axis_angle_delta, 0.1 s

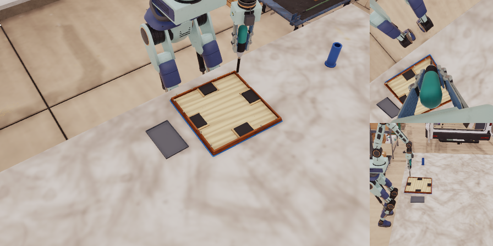R 387 6 170, -1 0 -100, 34 94 0, 35. Base. Camera 1214 -796 1099, -53 34 -78, 56 83 -1

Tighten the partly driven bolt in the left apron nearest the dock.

position: -0.1 0.1 -0.3; rotation: 0.10 0.99 -0.12 0.1; gripper: 0.0
base: 0.0 0.0 0.0
